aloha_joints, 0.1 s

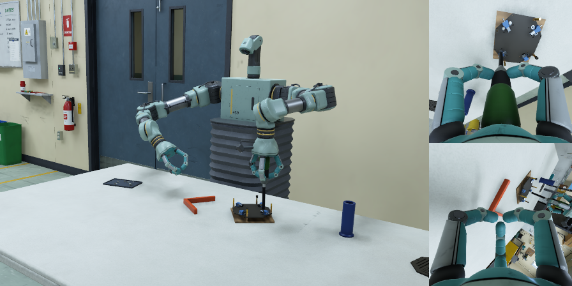R joints 69 37 -83 89 -81 55 129, 528 -30 105, 0 77 -63, 34 60 73, 11, tips 0 -13 132, 11 7 132, -12 7 133. L joints 99 48 -107 75 -111 99 -107, 564 376 155, -4 0 -100, -21 -98 1, 24, tips 0 20 131, 15 -11 132, -19 -8 132. Torso joints 340. Base. Camera 1810 1041 538, -80 -57 -18, -58 81 3
[1.720, 0.833, -1.876, 1.307, -1.938, 1.729, -1.871, 0.17, 0.000, 0.020, 0.131, 0.015, -0.011, 0.132, -0.019, -0.008, 0.132, 1.209, 0.647, -1.457, 1.555, -1.415, 0.964, 2.244, 0.07, 0.000, -0.013, 0.132, 0.011, 0.007, 0.132, -0.012, 0.007, 0.133, 0.340, 0.000, 0.000, 0.000]

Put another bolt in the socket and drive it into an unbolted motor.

[1.720, 0.833, -1.875, 1.308, -1.940, 1.727, -1.869, 0.06, 0.000, 0.004, 0.120, -0.005, 0.001, 0.114, 0.004, 0.002, 0.115, 1.310, 0.715, -1.554, 1.525, -1.484, 1.098, 2.303, 0.08, 0.000, -0.013, 0.132, 0.011, 0.007, 0.132, -0.012, 0.007, 0.133, 0.340, 0.000, 0.000, 0.000]
